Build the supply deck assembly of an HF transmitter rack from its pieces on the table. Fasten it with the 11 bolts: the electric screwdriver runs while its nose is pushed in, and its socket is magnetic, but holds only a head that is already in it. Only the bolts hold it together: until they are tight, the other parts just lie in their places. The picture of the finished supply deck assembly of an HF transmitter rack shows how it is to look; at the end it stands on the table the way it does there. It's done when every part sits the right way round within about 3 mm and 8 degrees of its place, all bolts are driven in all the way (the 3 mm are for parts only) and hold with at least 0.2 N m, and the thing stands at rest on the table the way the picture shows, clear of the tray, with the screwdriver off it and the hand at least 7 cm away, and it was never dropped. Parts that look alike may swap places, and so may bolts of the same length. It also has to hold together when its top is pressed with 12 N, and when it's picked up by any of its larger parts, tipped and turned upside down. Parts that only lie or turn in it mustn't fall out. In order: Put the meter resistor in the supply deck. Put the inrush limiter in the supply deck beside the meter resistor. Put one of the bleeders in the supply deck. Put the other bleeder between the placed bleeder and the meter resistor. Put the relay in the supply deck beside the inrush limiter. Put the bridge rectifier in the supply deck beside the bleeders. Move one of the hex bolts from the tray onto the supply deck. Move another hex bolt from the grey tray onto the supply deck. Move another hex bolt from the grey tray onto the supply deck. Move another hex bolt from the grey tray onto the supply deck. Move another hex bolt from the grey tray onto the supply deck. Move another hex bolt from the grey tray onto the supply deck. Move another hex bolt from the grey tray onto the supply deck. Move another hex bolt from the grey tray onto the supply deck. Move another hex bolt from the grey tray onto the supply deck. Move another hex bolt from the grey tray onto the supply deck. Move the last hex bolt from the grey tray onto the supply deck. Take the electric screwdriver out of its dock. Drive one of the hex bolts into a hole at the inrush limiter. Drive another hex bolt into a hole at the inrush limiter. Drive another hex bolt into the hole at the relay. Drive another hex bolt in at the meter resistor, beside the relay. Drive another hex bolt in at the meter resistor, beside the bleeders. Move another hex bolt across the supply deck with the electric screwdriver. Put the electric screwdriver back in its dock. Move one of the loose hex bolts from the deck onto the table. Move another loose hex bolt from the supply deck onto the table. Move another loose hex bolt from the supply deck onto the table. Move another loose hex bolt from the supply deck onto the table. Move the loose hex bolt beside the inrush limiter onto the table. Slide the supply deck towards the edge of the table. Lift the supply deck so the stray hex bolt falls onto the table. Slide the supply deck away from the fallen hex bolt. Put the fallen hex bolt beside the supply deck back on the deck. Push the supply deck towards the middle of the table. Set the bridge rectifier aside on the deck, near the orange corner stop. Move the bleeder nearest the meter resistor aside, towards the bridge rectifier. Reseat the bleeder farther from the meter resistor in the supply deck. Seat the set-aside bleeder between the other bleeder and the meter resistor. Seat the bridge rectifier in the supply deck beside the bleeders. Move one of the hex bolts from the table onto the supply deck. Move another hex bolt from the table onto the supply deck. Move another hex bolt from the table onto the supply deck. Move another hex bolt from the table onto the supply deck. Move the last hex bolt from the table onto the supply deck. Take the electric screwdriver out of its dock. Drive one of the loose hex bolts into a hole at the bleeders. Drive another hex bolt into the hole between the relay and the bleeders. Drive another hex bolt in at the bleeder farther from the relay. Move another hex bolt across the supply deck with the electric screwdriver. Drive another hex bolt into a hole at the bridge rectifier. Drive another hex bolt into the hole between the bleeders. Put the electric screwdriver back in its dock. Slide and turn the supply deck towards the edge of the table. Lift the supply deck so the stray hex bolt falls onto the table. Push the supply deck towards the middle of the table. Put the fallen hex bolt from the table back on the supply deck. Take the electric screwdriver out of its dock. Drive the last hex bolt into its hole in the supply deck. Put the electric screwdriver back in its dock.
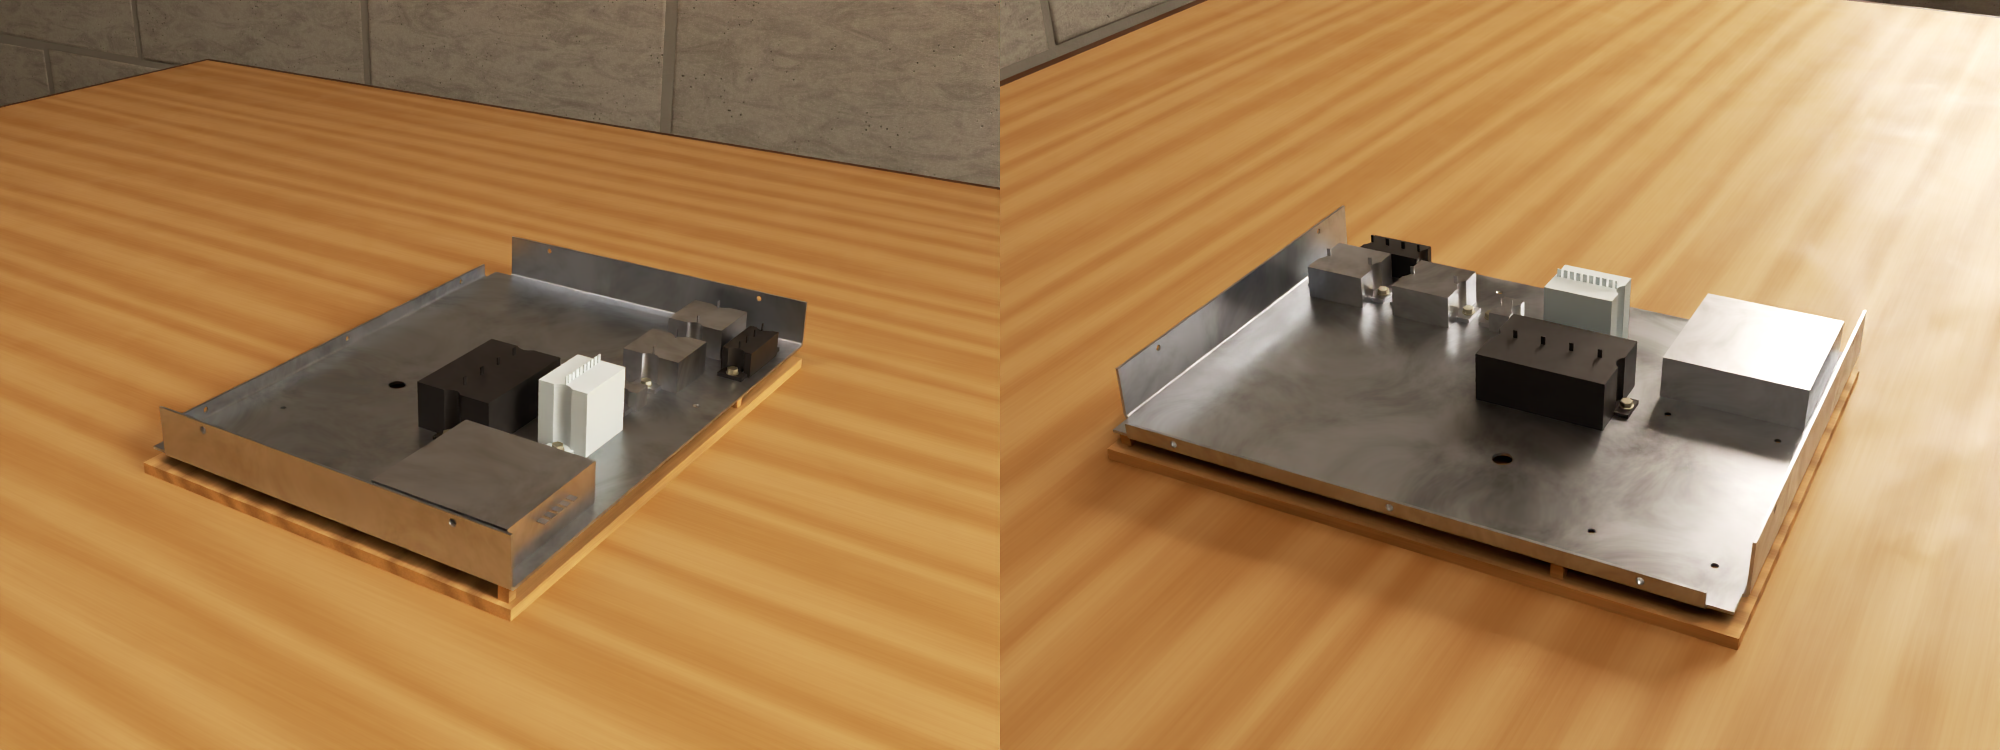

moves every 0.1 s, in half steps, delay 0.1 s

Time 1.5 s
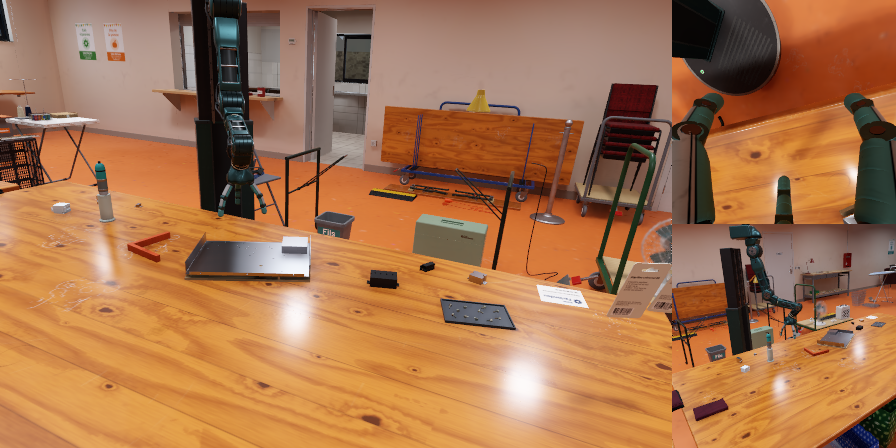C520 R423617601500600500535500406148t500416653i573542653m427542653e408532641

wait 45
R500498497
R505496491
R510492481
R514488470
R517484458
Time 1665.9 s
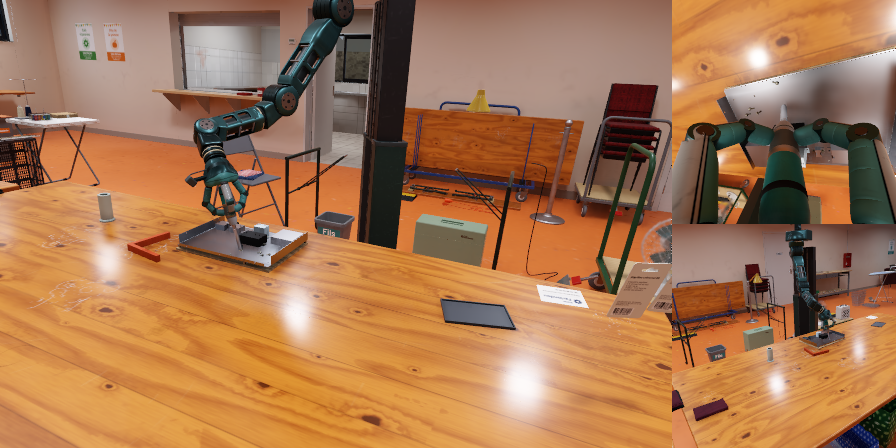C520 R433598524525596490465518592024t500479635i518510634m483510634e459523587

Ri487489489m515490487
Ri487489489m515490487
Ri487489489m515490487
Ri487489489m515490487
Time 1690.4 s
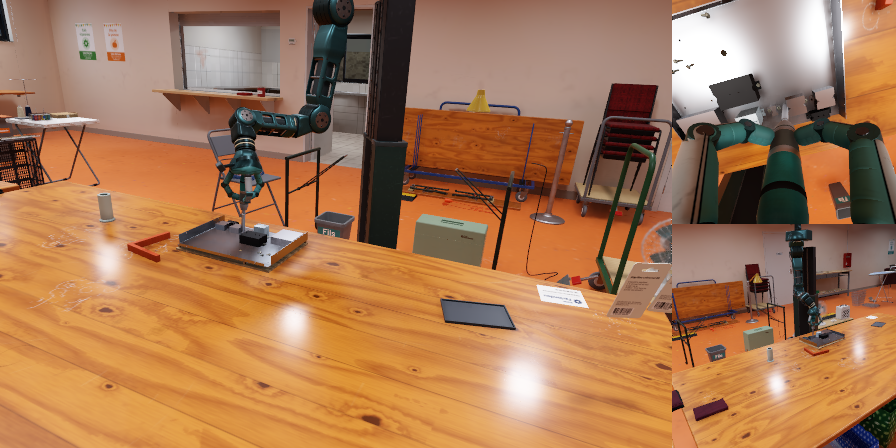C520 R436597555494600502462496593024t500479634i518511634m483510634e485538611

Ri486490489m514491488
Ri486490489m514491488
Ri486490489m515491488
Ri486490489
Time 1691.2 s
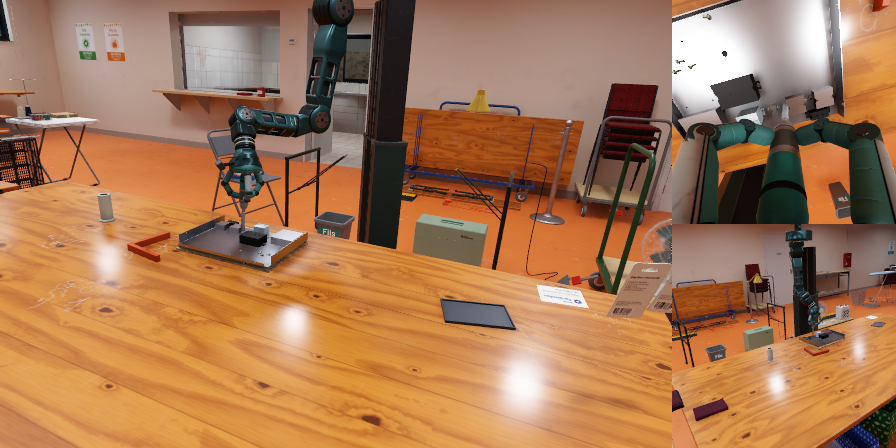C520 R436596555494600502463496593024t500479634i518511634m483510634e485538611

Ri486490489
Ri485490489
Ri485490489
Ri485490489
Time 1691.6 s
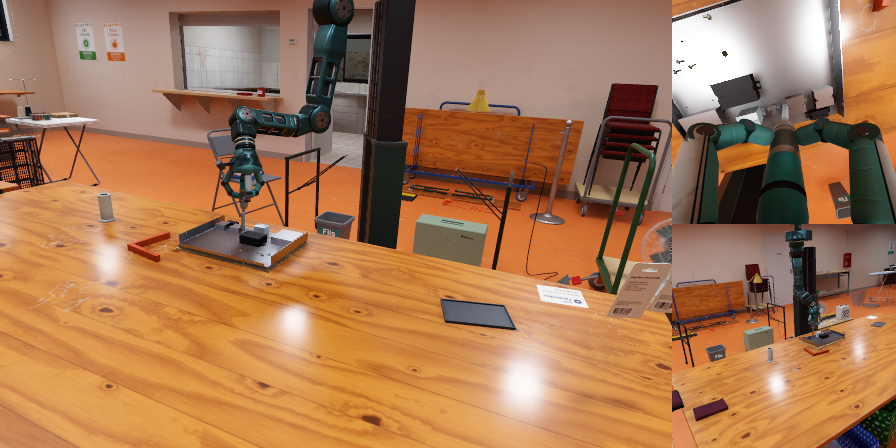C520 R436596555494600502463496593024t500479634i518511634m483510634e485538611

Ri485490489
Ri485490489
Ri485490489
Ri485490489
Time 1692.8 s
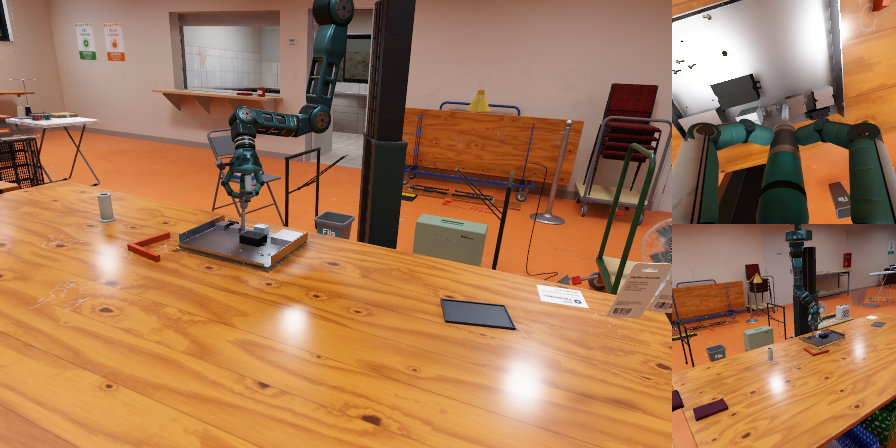C520 R436596555494600502463496593024t500479634i518511634m483510634e485538611

Ri485490489
Ri485490489
Ri485490489
Ri485490488
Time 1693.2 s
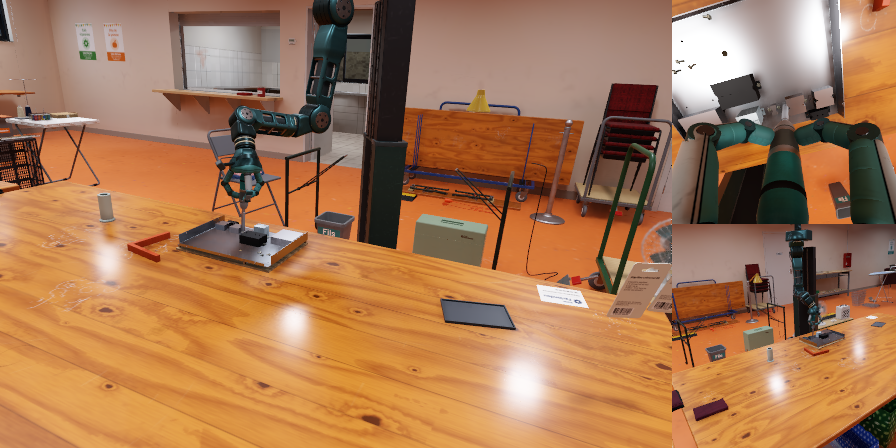C520 R436596555494600502463496593024t500479634i518511634m483510634e485538611

Ri485490488
Ri485490488
Ri485490488
Ri485490488
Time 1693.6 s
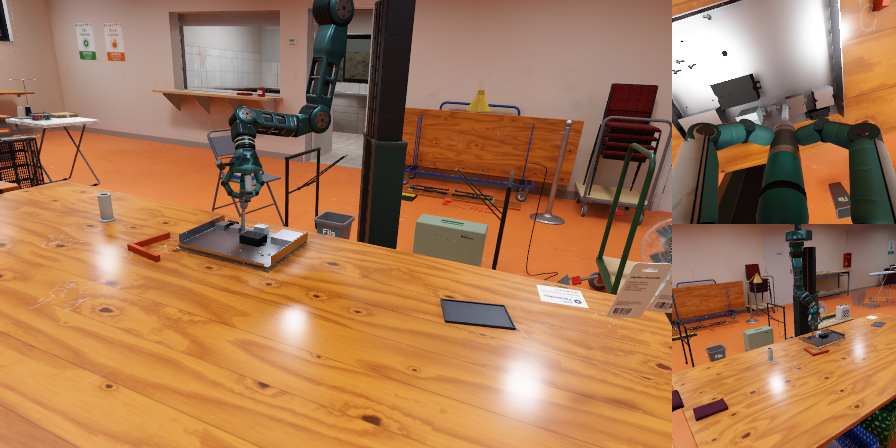C520 R436596555494600502463496593024t500479634i518511634m483510634e485538611

Ri485490488
Ri485490488
Ri485490488
Ri485490488
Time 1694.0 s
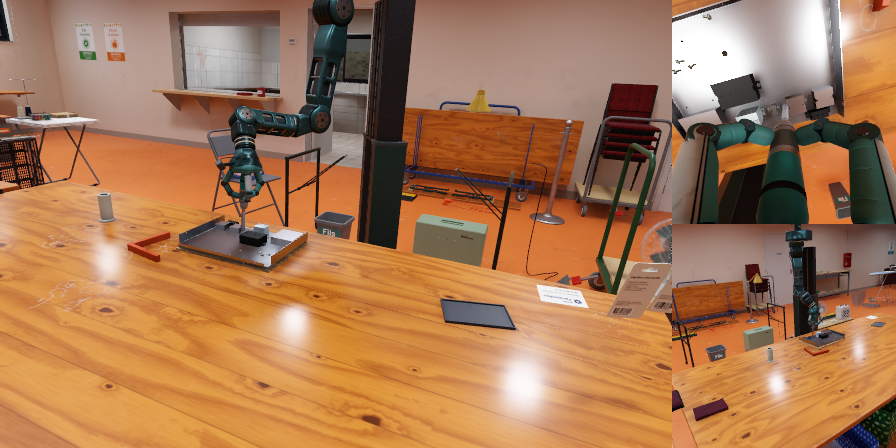C520 R436596555494600502463496593024t500479634i518511634m483510634e485538611

R500496500i485490488
R498490501i485490488
R497480500i485490488
R499470496499500498500i485490488
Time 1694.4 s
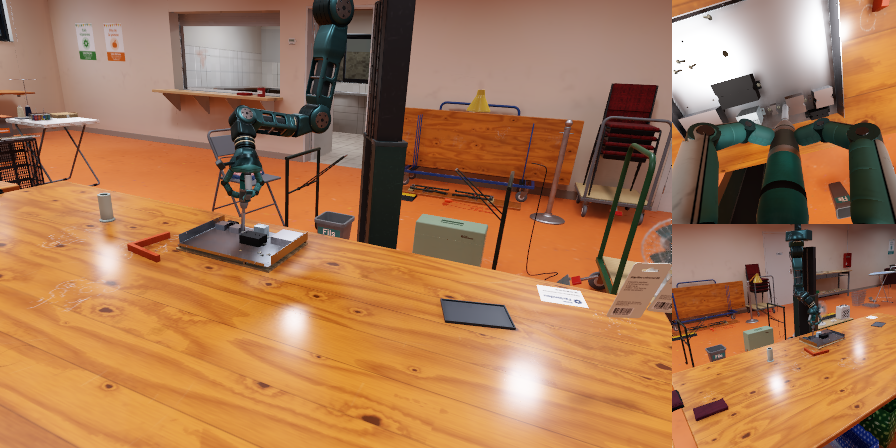C520 R436595555494600502463496593024t500479634i518511634m483510634e485538611

R505466488497500497500i485490488
R512466477498500494500i485490488
R522470458498500494500t500511493i485490488
R534478441498500494500i485490488
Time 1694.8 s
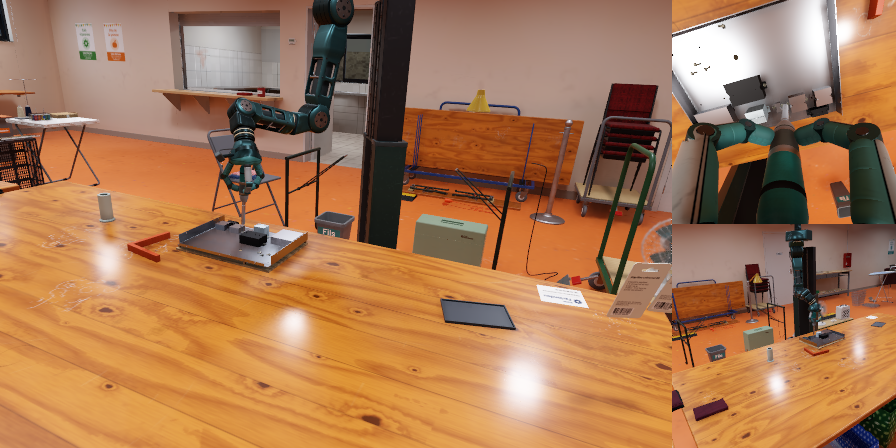C520 R437589553496600500463498593024t500479634i518511634m483510634e484538610

R543490423i485490488
R545500413i485490488
R545502410i485490488
R543502417499500498500i485490488
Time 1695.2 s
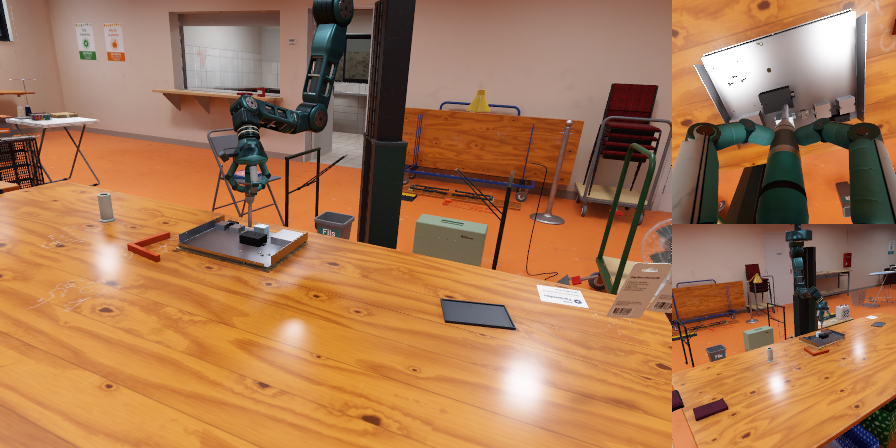C520 R445586537499600500463500593024t500479634i518511634m483510634e482536603

R539500428i485490488
R532500445i485490488
R525498461i485490488
R516498476i485490488
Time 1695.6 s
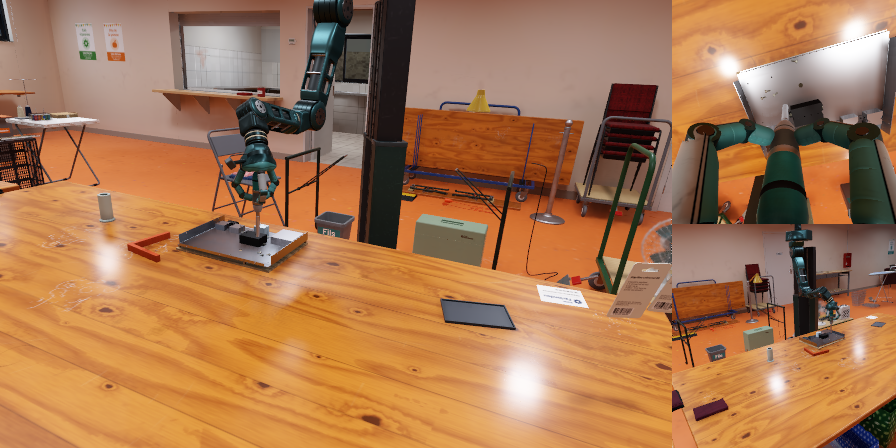C520 R453587522500600500462500593024t500479634i518511634m483510634e481534595

Ri485490488
Ri485490488
Ri485490488
R500498500i485490488
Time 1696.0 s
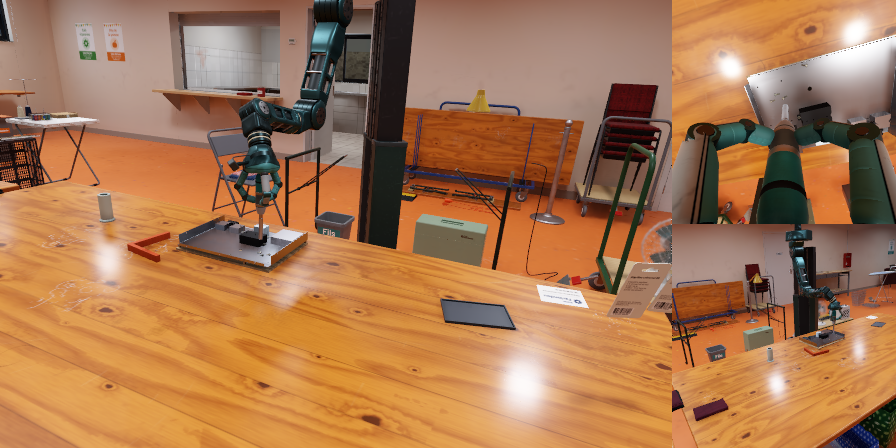C520 R455587519500600499463500593024t500479634i518511634m483510634e481533593

Ri485490488
Ri485490488m515492487
Ri485490488m515492487
Ri485490488m515492487
Ri485490488m515492487
Ri485490488m515492487
Ri485490488m516492487
Ri485490488m516492487
Ri485490488m516492487
Rt500510494i485490488m516492487
Ri485490488m516492487
Ri485490488m516492487
Ri485490488m516492487
Ri485490488m516492487
Ri485490488m516492487
R500500500i485490488m516492487
R500508500i485490488m516492487
R500516497i485490488m516492487
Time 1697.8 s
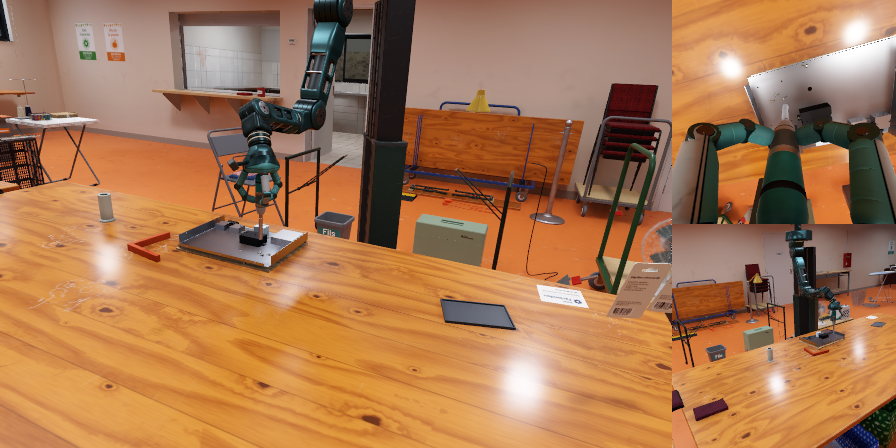C520 R455587519500600499463501593024t500479634i518511634m483510634e481533593

R502528493i485490488m516492487
R501532492i485490488m516492487
R501526494i485490488m516492487
R499516496i485490488m516492487
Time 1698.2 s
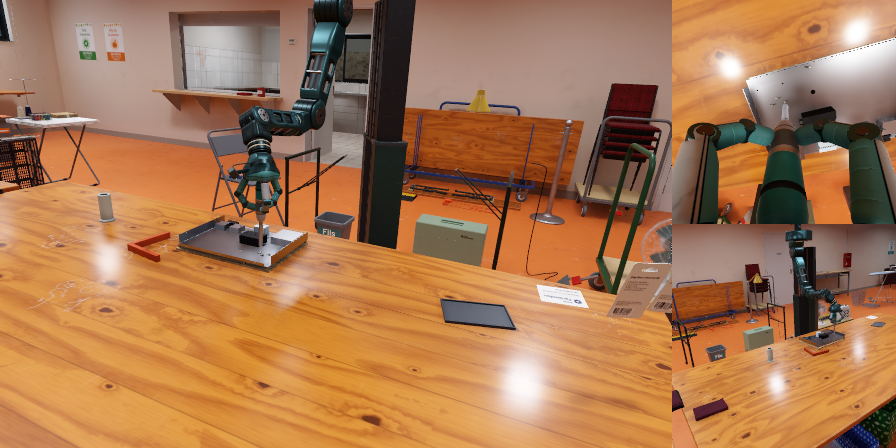C520 R455593518500600499463500593024t500479635i518511634m483510634e481533592

Ri485490488m516492487
Ri485490488m516493487
Ri485490488m516493487
Ri485490488m516493487
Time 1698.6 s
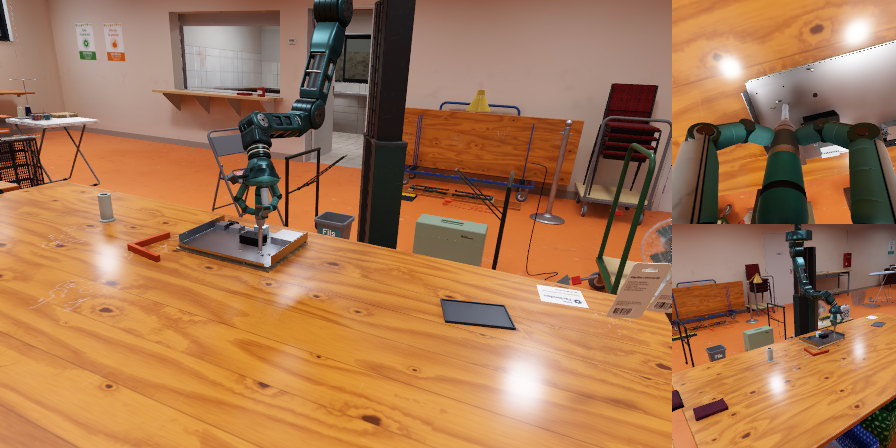C520 R455595517500600499462501593024t500479635i518511634m483510634e481533591

Ri485490488m516493487
Ri485490488m516493487
R500500500i485490488m516493487
R500502500i485490488m516493487
R500504500i485490488m516493487
R500506500i485490488m516493487
R500504500i485490488m516493487
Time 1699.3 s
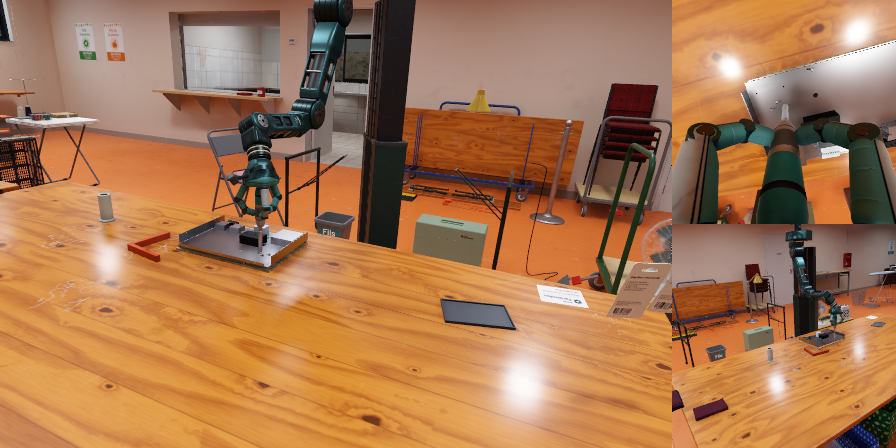C520 R455596517500600499463501593024t500479635i518511634m483510634e481533591

Ri485490488m516493487
Ri485490488m516493487
Ri485490488m516493487
Ri485490488m516493487
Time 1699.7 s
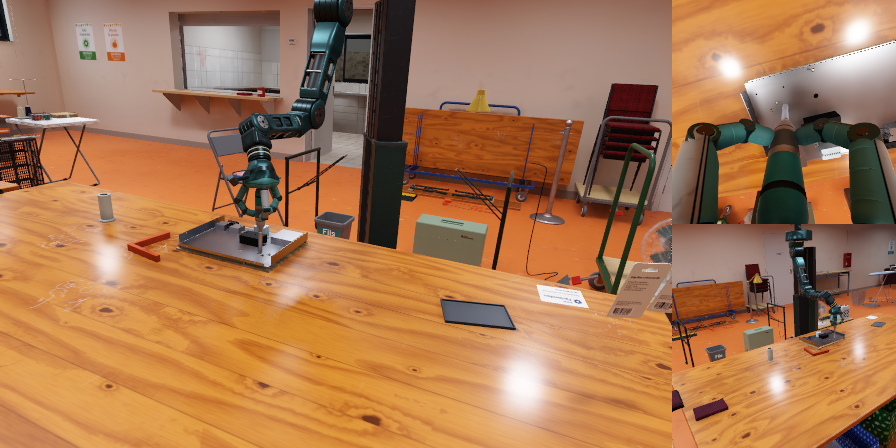C520 R455596517500600499463501593024t500479634i518511634m483510634e481533591

Ri485490488m516493487
R500500500i485490488m516493487
R498500501i485490488m516493487
R496500501500502500500i485490488m516493487
